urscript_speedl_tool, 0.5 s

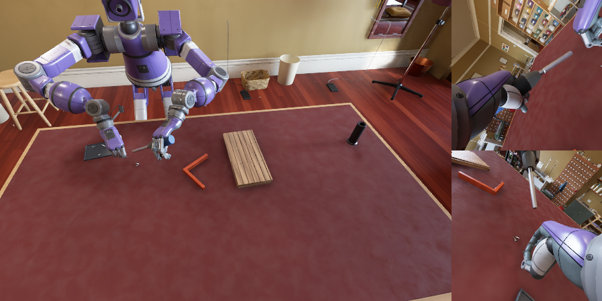R -433 758 674, 5 100 -1, 49 -3 -87, 0, tips 18 41 105, 19 53 107, 7 45 63, -10 43 56. L -212 646 579, 10 85 -51, 65 33 68, 0, tips 18 -65 116, 21 -75 125, 5 -43 122, -13 -61 121. Base. Camera 789, 1 73 68, 100 -2 0

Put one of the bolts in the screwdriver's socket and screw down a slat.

speedl(in_tool([0.017, 0.039, -0.034, -0.28, 0.41, 0.49]), a=5) # right
rq_move(255) # right
set_thumb([0.000, 0.000, 0.000]) # right
set_index([0.000, 0.000, 0.000]) # right
set_middle([0.000, 0.000, 0.000]) # right
set_ring([0.000, 0.000, 0.000]) # right
speedl(in_tool([0.000, 0.000, 0.000, 0.00, 0.00, 0.00]), a=5) # left
rq_move(255) # left
set_thumb([0.002, 0.000, -0.002]) # left
set_index([0.000, 0.000, 0.000]) # left
set_middle([0.000, 0.000, 0.000]) # left
set_ring([0.000, 0.000, 0.000]) # left
set_base([0.000, 0.000, 0.000])
